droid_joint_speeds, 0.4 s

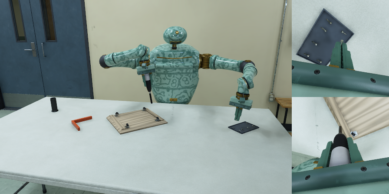R joints 113 51 -77 124 -112 117 21, 430 -173 220, 1 15 -99, 27 -95 -14, 31. L joints 104 52 -96 77 -112 95 -35, 600 348 60, 1 -11 -99, -51 -86 9, 2. Torso joints 197. Base. Camera 1825 -62 578, -95 -9 -30, -9 100 -2

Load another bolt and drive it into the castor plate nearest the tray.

[-0.33, -0.44, 0.28, -0.36, -0.02, -0.61, 0.34, 1.00, -0.10, -0.05, 0.23, 0.17, 0.49, -0.09, -1.02, 1.00, 0.000, 0.000, 0.000, 0.000]
